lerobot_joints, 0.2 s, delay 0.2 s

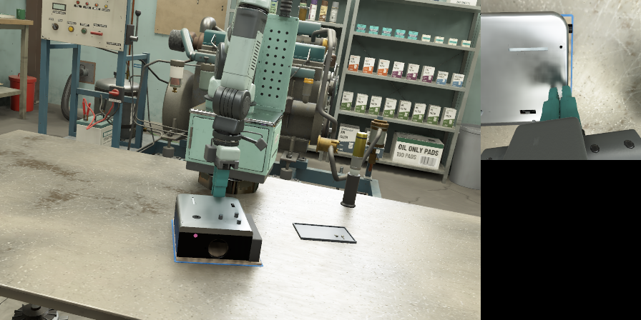R joints -20 42 -9 127 23 13 50, 360 44 95, -1 -2 -100, -87 -50 2, 6. Camera 1536 284 501, -95 -16 -26, -20 97 14
{"j1.pos": -19.8, "j2.pos": 42.0, "j3.pos": -8.9, "j4.pos": 127.2, "j5.pos": 23.4, "j6.pos": 12.8, "j7.pos": 50.2, "grip.pos": 6}

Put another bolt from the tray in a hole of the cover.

{"j1.pos": -19.8, "j2.pos": 41.9, "j3.pos": -8.9, "j4.pos": 127.2, "j5.pos": 23.4, "j6.pos": 12.9, "j7.pos": 50.2, "grip.pos": 18}
